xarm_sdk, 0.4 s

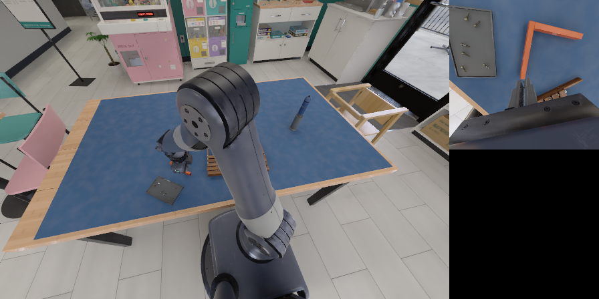R 394 242 74, 12 -4 -99, 96 -26 13, 6. Base. Camera 13 139 687, 59 -12 -80, -20 -98 0
arm.set_servo_cartesian([393.8, 242.4, 73.7, 172.6, 0.3, 75.0])
arm.set_gripper_position(48)
base.move(0.0, 0.0, 0.0)

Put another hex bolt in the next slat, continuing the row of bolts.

arm.set_servo_cartesian([401.0, 191.4, 77.4, 178.7, 22.4, 85.2])
arm.set_gripper_position(41)
base.move(0.0, -0.2, 0.0)
